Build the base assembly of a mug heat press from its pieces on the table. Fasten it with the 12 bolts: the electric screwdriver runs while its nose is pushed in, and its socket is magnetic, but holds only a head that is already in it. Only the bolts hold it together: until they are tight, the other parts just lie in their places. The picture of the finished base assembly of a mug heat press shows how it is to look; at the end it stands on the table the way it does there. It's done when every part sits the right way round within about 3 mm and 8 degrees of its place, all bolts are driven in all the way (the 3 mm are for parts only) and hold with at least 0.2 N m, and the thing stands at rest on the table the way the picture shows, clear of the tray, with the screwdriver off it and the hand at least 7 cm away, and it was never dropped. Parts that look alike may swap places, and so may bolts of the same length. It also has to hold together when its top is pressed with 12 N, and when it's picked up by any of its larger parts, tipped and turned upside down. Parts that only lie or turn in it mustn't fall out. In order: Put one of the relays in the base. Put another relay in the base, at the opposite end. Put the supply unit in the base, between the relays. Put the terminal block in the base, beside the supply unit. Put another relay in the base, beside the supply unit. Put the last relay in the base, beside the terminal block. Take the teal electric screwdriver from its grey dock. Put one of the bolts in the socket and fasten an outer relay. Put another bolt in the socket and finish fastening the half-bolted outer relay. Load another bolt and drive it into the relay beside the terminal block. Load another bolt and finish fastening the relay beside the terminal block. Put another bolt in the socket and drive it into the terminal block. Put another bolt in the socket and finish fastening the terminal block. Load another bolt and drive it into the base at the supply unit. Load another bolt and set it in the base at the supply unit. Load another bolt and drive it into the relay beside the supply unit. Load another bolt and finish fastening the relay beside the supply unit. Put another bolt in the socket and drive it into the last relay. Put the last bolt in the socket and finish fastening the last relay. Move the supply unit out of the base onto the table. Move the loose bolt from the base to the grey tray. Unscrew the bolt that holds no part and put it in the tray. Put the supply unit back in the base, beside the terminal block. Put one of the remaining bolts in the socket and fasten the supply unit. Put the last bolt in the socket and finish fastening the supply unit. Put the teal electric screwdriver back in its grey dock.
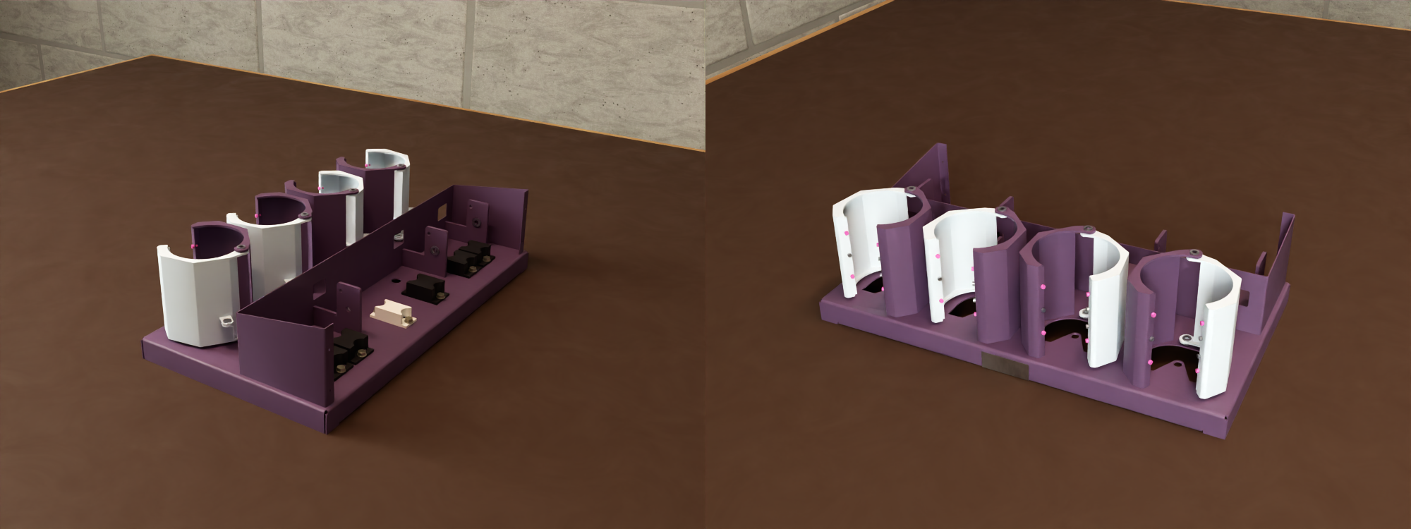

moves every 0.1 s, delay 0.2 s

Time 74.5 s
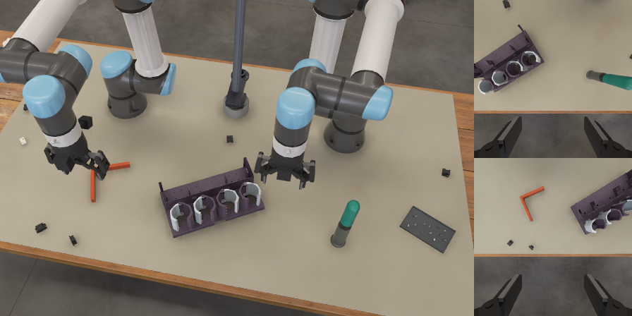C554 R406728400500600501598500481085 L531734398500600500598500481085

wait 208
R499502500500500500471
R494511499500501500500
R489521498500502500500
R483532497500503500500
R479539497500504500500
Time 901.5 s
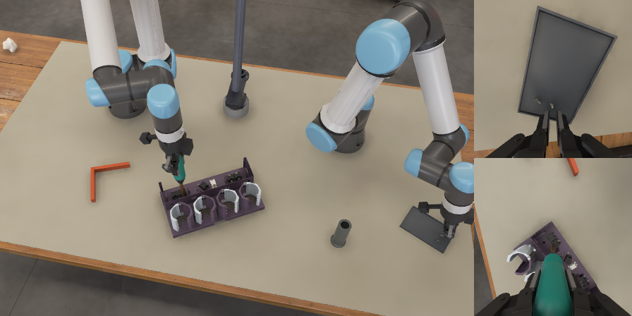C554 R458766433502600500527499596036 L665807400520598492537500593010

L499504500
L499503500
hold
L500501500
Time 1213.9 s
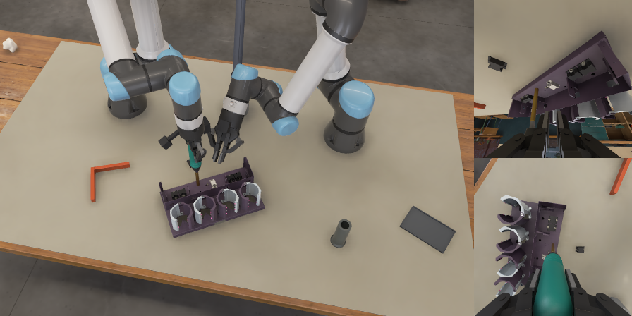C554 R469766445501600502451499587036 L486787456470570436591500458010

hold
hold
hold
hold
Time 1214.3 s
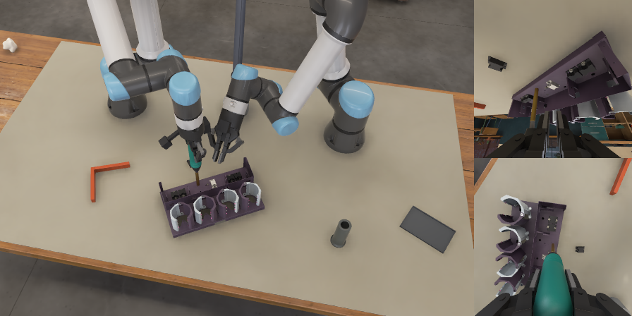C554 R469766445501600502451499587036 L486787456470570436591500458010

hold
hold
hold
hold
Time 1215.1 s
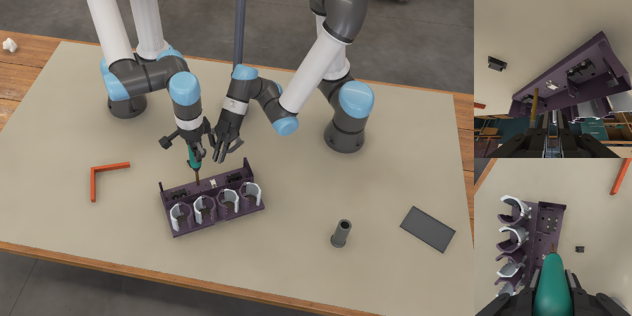C554 R469766445501600502451499587036 L486787456470570436591500458010

hold
hold
hold
hold
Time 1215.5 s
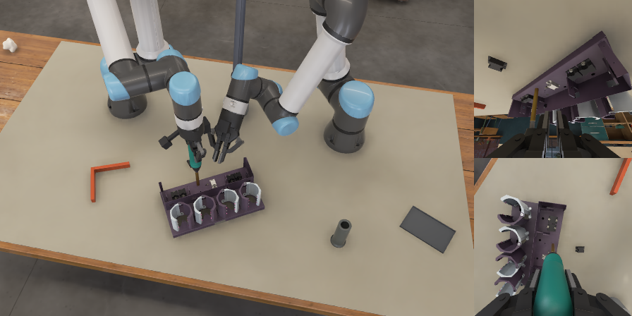C554 R469766445501600502451499587036 L486787456470570436591500458010

hold
hold
hold
hold
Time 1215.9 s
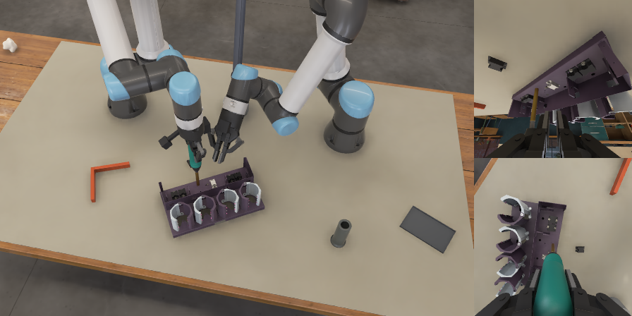C554 R469766445501600502451499587036 L486787456470570436591500458010

hold
hold
hold
hold
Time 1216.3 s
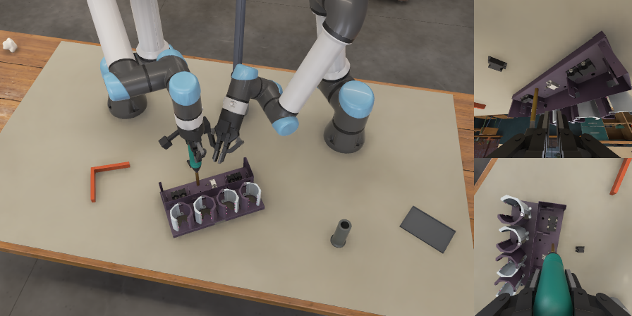C554 R469766445501600502451499587036 L486787456470570436591500458010

hold
hold
hold
hold
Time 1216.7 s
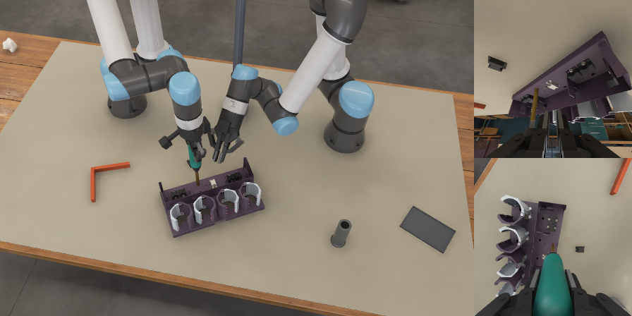C554 R469766445501600502451499587036 L486787456470570436591500458010

hold
hold
hold
hold
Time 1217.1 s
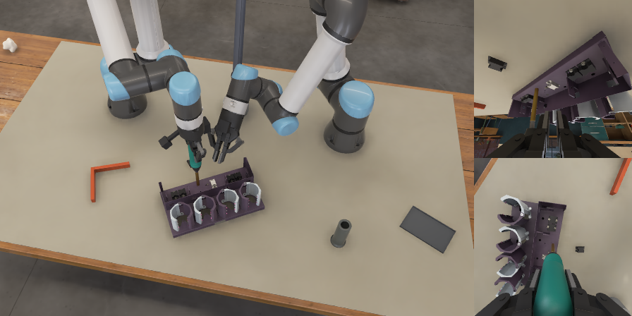C554 R469766445501600502451499587036 L486787456470570436591500458010

hold
hold
hold
hold
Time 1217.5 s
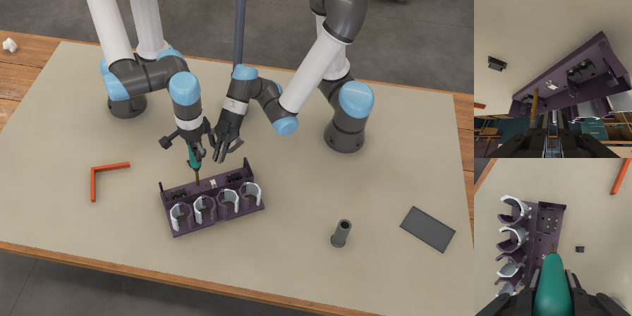C554 R469766445501600502451499587036 L486787456470570436591500458010

hold
R500498500500495500500
R499498500500487500500
R499498500500482500500
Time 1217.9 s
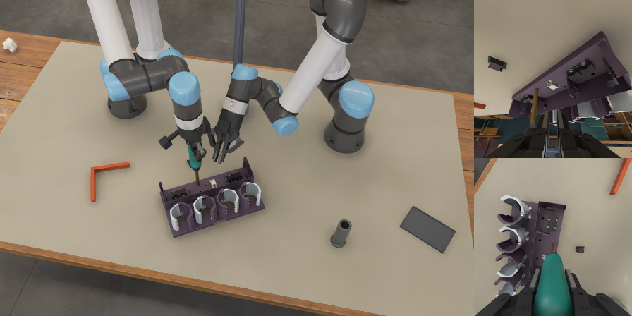C554 R469766445501600502451499587036 L486787456470570436591500458010

R499498500500481501500
R500498500500481501500
R500498500500481501500
R499498501500481501500
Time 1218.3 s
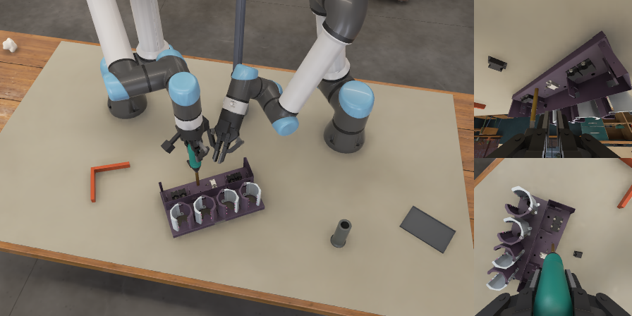C554 R469766445501600502432499573036 L486787456470570436591500458010

R499498501500481500500
R499498500500481500500
R499498500500481501500
R499498500500481501500
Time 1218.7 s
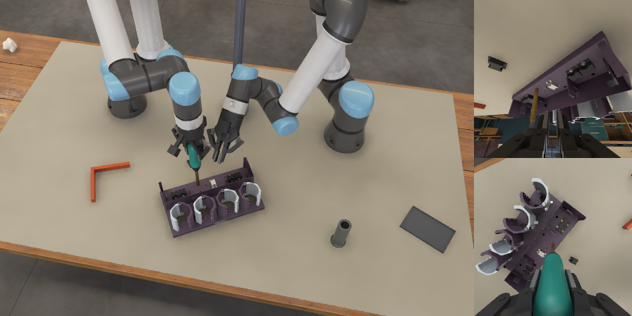C554 R469766445501600502414500550036 L486787456470570436591500458010

R499498500500481501500
R499498500500482501500
R499498500500482501500
R500498500500486501500
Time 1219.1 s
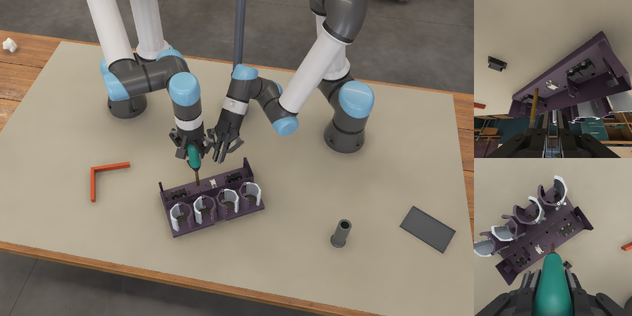C554 R469766445501600503403500523036 L486787456470570436591500458010

R500498500
hold
hold
hold
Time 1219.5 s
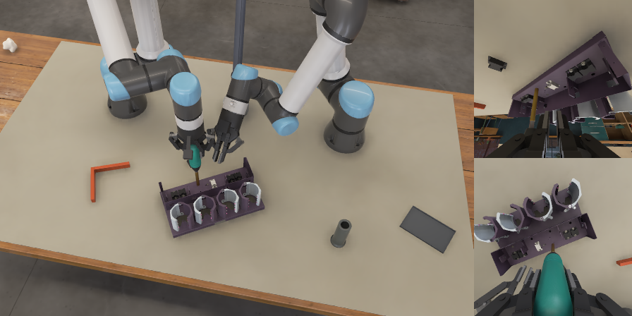C554 R469766445500600503400500504036 L486787456470570436591500458010

hold
hold
hold
hold
